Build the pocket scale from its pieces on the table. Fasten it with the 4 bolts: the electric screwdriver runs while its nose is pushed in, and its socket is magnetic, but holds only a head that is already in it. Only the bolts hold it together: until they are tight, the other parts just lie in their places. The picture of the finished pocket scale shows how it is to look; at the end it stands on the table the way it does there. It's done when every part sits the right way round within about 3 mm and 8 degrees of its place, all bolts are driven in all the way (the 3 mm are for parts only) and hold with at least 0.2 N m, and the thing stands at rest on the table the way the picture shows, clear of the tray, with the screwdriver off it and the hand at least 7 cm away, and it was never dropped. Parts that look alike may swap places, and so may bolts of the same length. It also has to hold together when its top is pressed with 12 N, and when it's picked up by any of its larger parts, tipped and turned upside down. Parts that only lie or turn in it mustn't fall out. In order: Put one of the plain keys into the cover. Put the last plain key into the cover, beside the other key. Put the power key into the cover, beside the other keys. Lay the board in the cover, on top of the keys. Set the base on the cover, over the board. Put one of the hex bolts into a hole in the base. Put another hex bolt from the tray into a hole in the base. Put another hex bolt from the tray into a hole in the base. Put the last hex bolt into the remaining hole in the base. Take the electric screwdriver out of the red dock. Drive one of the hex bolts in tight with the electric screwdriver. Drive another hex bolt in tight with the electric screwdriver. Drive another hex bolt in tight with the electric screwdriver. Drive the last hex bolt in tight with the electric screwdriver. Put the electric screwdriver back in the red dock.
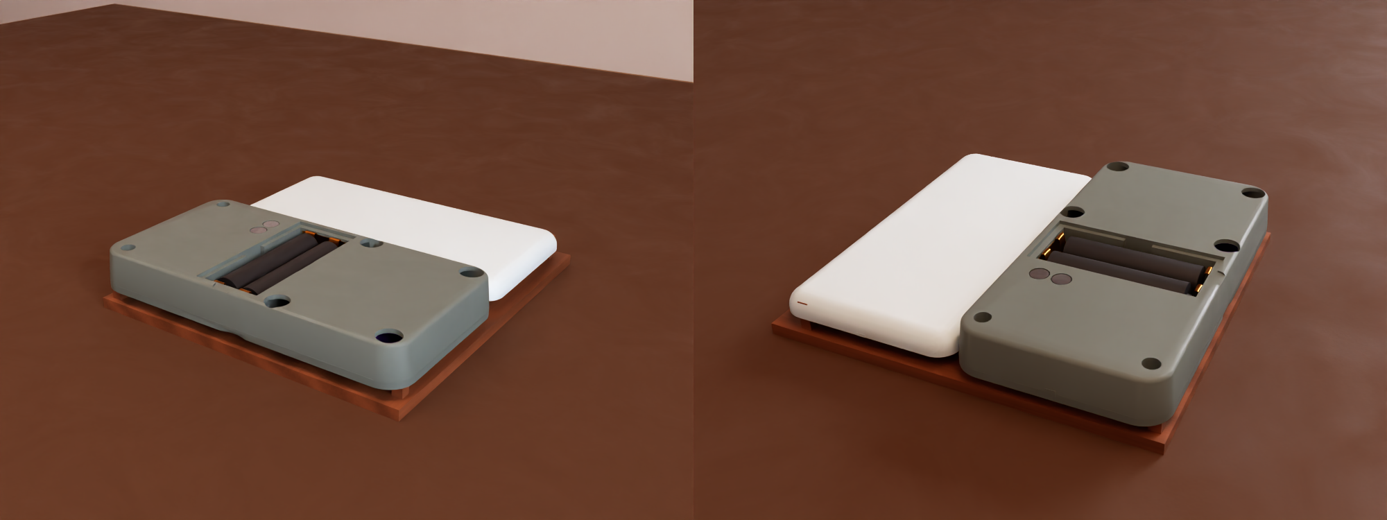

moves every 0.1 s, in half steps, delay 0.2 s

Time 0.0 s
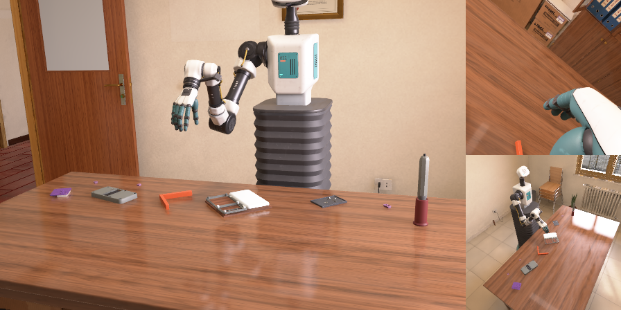C514 R455587702500600500466500406096t515488623i521606624m504606625r487607622l472604602e484597772

R504496501
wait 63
Ri499500500m500496500
Ri497500500m500476497r500484501l500495502
Ri496500500m501450480r500456492l502471507
Ri495500500m502446456r502438465l506442491
Rm502467457r503454448l507442463
Rm501489475l505469455
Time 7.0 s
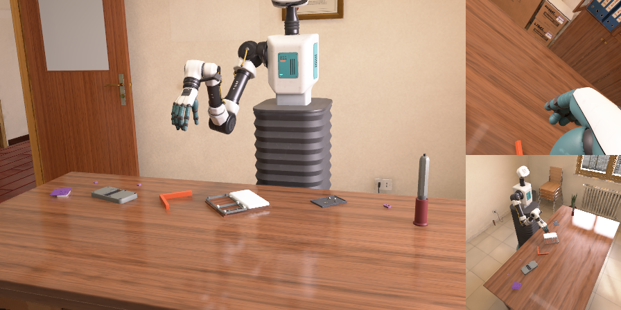C514 R455587702500600500466500406089t515488623i518605624m504578620r487586622l472594606e484597772

Rm500497493r501497481l501494468
Rm500499495
Rr500500496l500500495
hold
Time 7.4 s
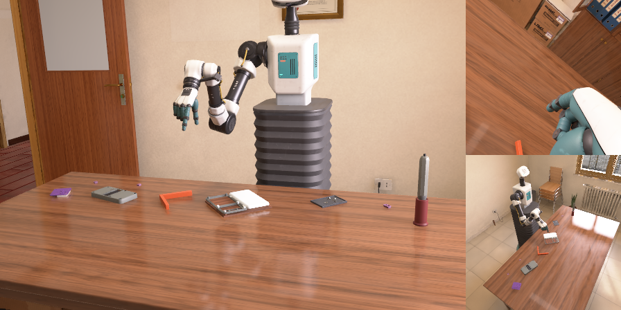C514 R455587702500600500466500406072t515488623i515605624m506544579r490540570l479539564e484597772

Rr500500498
Rr500501499
B499500500
B492500500
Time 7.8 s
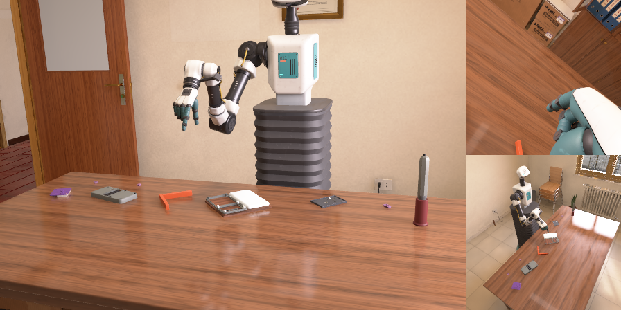C514 R455587702500600500466500406072t515488623i515605624m506544574r490540567l478539559e484597772

B481500500
B475500500
R506492513 B481500500
B491497500
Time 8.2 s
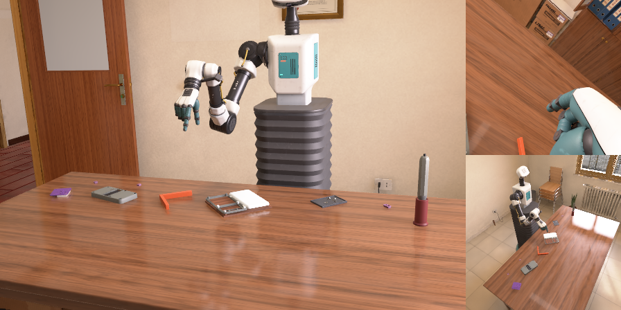C514 R456587706500600500466500406072t515488623i515605624m506544574r490540566l478539559e485597776

B494491499
B491482498
B487474498
B484470498
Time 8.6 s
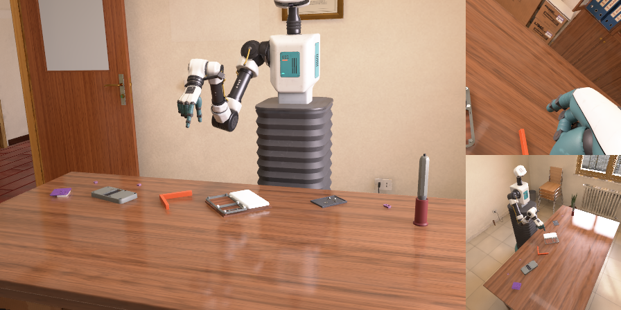C514 R456587713500600500466500406072t515488623i515605624m506544574r490540566l478539559e486597782

B482469497
B484473497
B489481498
B494490499
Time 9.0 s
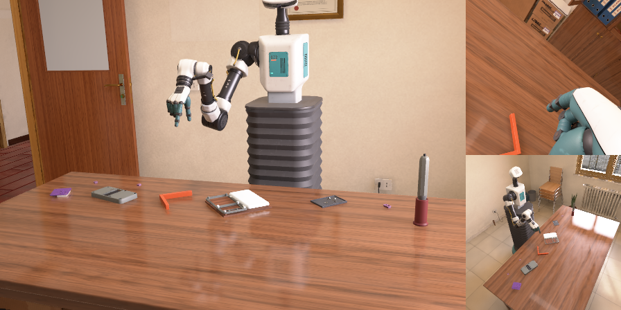C514 R444587726500600499465499406072t515488623i515605624m506544574r490540566l478539559e476597794

hold
hold
hold
hold
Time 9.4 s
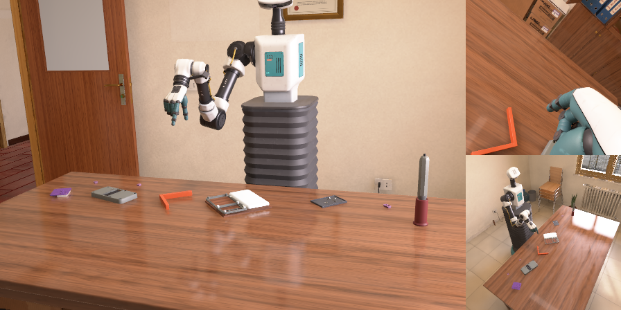C514 R443587728500600500465500406072t515488623i515605624m506544574r490540566l478539559e473597797

hold
hold
hold
hold
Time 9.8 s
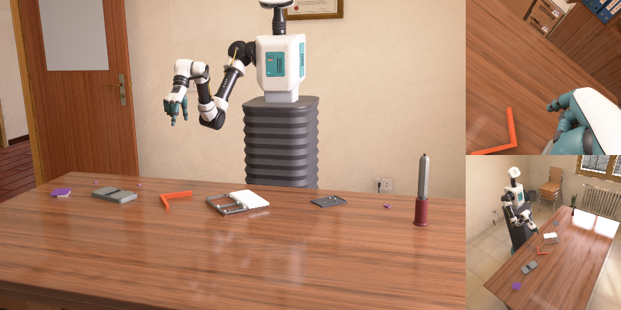C514 R442587728500600500465500406072t515488623i515605624m506544574r490540566l478539559e472597798

hold
hold
hold
hold
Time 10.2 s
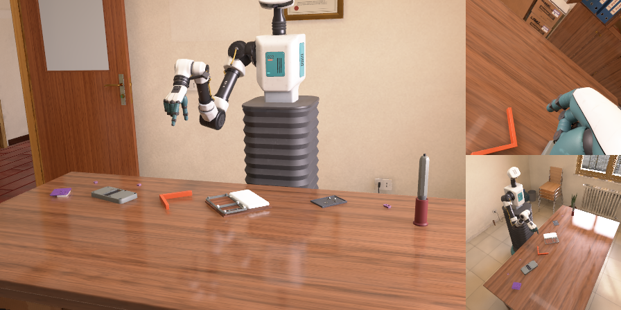C514 R442587728500600500465500406072t515488623i515605624m506544574r490540566l478539559e472597798

R497502506500502500500t500508502i500486502
R482518516499510496500t500512501i500483498
R466538530495520491500t500512501i500485496
R456554542493526489500t500510498i501487484
